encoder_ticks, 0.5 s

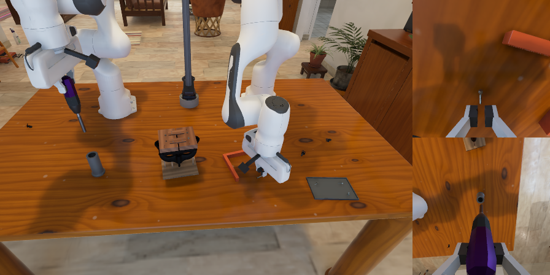R joints -14 -25 16 139 8 64 -87, 479 -335 359, 0 1 -100, 99 -10 0, 32. L joints 41 29 -23 136 34 20 107, 532 252 31, 0 0 -100, -88 -47 1, 9. Camera 1118 3 669, -78 6 -63, 7 100 1
1887,1766,2227,3632,2136,2781,1056,32,2514,2375,1785,3598,2431,2281,3261,9

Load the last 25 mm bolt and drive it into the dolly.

1887,1765,2227,3632,2136,2781,1057,23,2507,2382,1794,3596,2439,2274,3252,9
